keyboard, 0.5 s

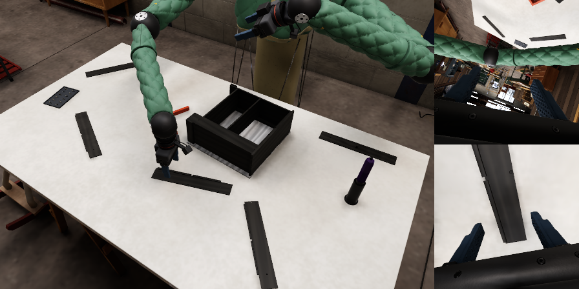R -172 934 803, 2 100 2, -28 2 -96, 75. L 85 491 999, -72 52 45, -41 20 -89, 80. Base. Camera 1758, 0 71 70, 100 0 0

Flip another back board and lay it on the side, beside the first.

L> d16 f14 w2 k4 e5 j14 x4
